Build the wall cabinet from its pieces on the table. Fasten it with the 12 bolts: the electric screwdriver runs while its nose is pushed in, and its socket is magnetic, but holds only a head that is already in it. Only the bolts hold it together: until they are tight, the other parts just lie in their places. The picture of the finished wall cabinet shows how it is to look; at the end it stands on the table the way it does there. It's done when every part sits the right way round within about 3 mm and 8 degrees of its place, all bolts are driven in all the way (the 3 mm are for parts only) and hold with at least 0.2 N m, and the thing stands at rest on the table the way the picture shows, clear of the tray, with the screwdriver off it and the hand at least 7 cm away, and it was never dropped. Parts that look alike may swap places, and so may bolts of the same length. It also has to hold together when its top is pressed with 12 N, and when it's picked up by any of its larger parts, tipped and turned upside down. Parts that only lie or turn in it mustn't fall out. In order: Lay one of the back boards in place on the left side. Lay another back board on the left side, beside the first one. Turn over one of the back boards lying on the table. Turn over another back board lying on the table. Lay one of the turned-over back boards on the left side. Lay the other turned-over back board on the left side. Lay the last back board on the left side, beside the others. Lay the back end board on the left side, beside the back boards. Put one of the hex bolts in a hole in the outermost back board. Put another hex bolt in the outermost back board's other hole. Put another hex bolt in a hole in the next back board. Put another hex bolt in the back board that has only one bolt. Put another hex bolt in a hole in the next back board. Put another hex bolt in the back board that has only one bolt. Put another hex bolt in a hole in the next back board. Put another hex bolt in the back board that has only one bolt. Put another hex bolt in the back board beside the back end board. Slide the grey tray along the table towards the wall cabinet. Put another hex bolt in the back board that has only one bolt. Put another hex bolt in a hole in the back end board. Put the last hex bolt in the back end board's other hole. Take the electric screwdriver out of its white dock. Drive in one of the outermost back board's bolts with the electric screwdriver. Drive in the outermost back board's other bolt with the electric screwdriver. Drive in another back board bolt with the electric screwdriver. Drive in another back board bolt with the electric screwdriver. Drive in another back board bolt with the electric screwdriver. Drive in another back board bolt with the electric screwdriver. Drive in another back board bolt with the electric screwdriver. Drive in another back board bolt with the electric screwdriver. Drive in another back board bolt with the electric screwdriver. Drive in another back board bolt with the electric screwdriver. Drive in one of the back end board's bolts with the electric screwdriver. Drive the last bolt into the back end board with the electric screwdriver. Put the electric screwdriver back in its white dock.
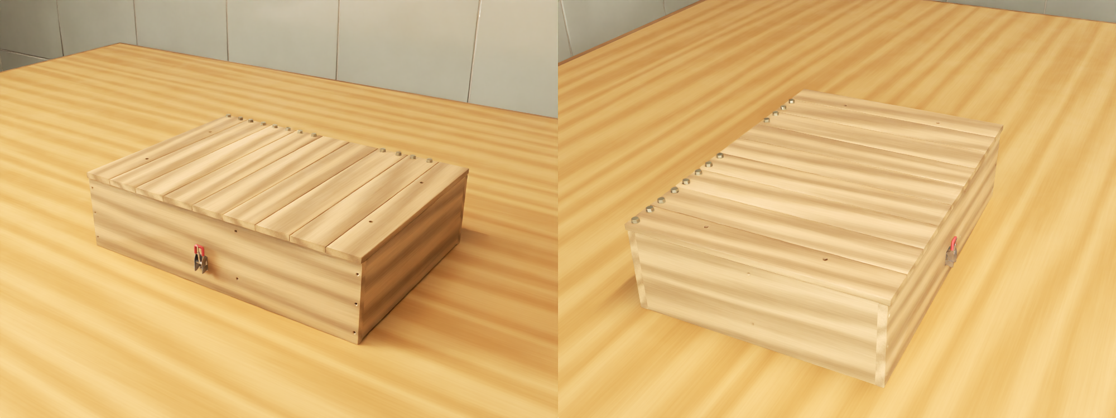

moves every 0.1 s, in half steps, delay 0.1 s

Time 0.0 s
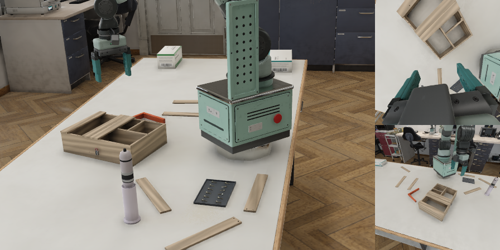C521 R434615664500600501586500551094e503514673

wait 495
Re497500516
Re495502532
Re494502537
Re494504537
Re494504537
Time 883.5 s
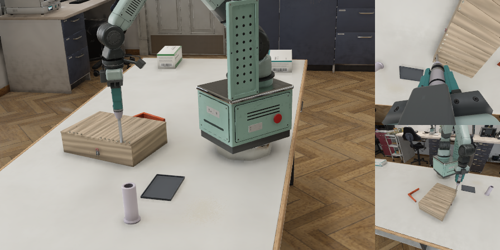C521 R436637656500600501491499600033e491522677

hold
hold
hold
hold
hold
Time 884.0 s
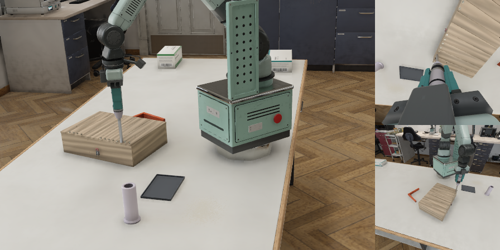C521 R436637656500600501491499600033e491522677

hold
hold
hold
hold
hold
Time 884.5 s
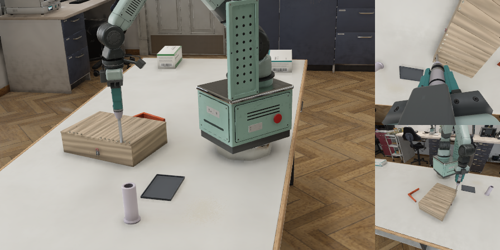C521 R436637656500600501491499600033e491522677

hold
hold
hold
hold
hold
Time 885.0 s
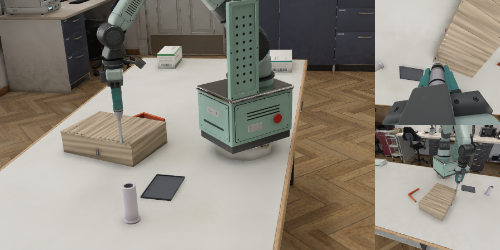C521 R436637656500600501491499600033e491522677

hold
hold
hold
hold
hold
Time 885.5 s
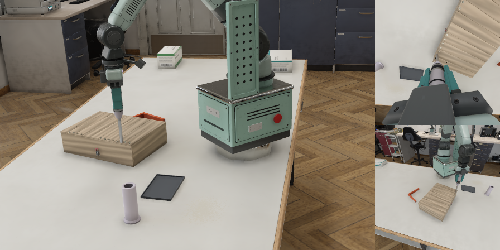C521 R436637656500600501491499600033e491522677

hold
hold
hold
hold
hold
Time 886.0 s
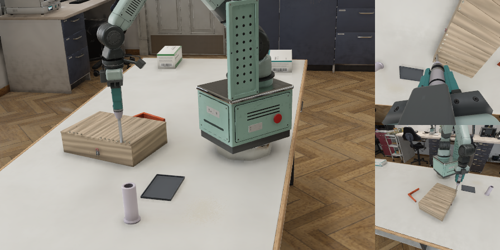C521 R436637656500600501491499600033e491522677

hold
hold
hold
hold
hold
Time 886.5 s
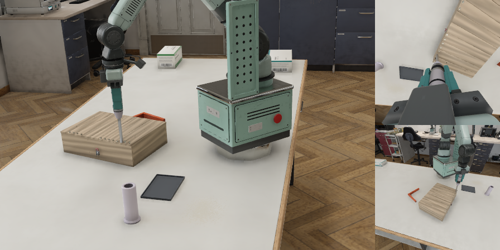C521 R436637656500600501491499600033e491522677

hold
hold
hold
hold
hold
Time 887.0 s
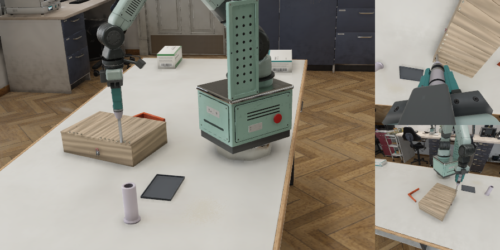C521 R436637656500600501491499600033e491522677

hold
hold
hold
hold
R500498500
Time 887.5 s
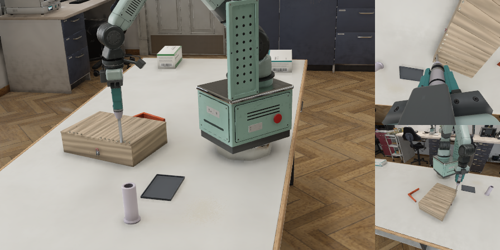C521 R436637656500600501491499600033e491522677

R498472498
R501460496
R511474492
R520496491
R515508492
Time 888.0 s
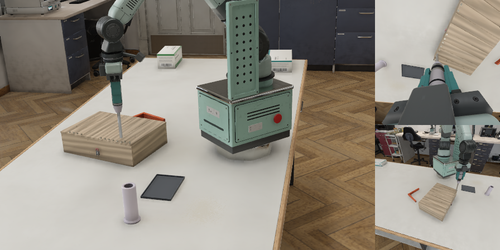C521 R437631656500600500491500600033e494519678

R505506497
hold
hold
hold
hold
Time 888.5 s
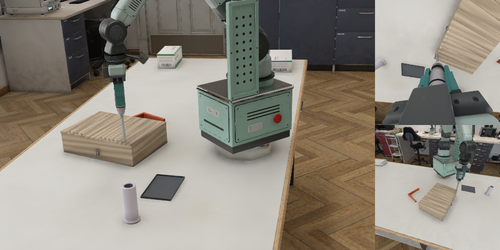C521 R439633655500600500490500600033e495519677

hold
hold
hold
hold
hold
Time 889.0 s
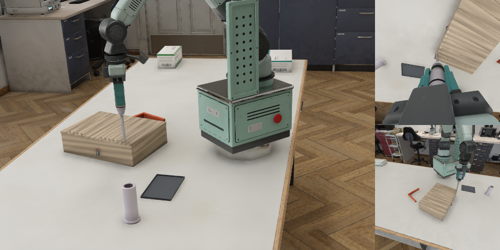C521 R438633655500600500491500600033e495519677

hold
hold
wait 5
R500500500
R502502498
R504506499
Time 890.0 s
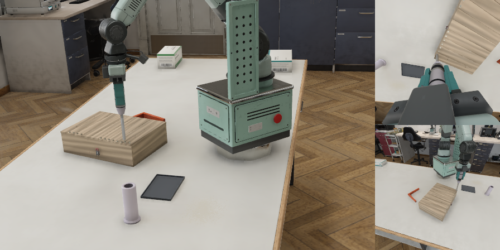C521 R438633655500600500491500600033e494519677

R504510499
R502516500
R500520500
R502518500
R502512500
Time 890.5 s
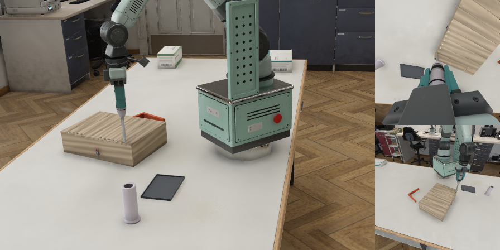C521 R439635654500600501491499600033e493520676

R502506500
hold
R500508500
hold
R500508500
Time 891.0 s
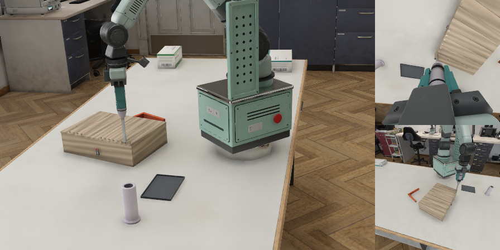C521 R439636654500600501491499600032e493520676

hold
hold
hold
hold
hold
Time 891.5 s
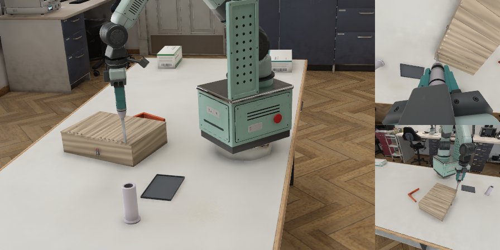C521 R439636654500600501491499600032e493520676

hold
hold
hold
hold
hold
